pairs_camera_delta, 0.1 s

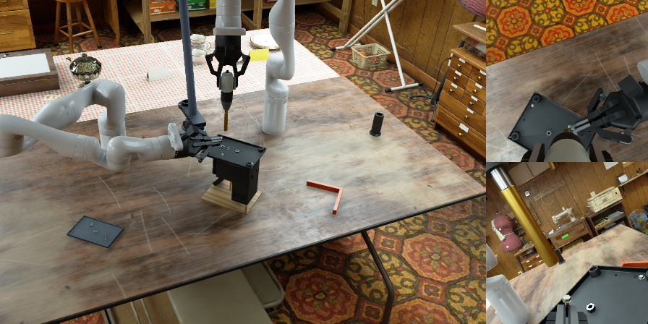R -94 -66 1737, 87 -13 48, 34 87 -37, 2. L -47 -240 1623, -3 95 31, -100 0 -9, 36. Camera 1211, 5 -81 -58

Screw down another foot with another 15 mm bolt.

R: position x=+8 y=-1 z=+5 rotation rx=+0.0 ry=+0.3 rz=-0.2 grip=-2 | L: position x=+0 y=-1 z=+0 grip=-36
